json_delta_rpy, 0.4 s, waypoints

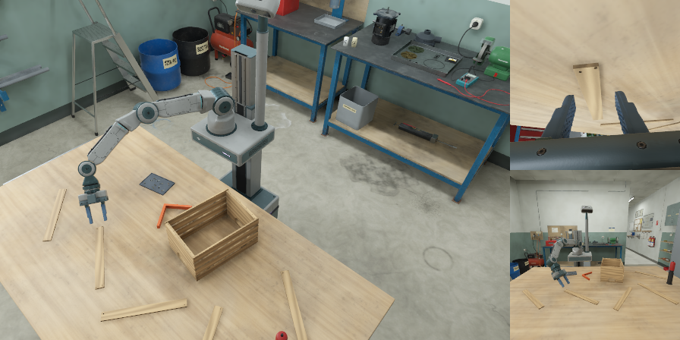R 824 -30 57, 37 55 -75, -82 57 2, 48. Base. Camera 1237 1144 1351, -58 -45 -68, -63 78 2

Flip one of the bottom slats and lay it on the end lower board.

{"arm": {"position": {"x": 6.9, "y": -2.2, "z": -10.0}, "rotation": {"roll": -0.1, "pitch": -0.7, "yaw": 0.2}, "grip": 0.46}}
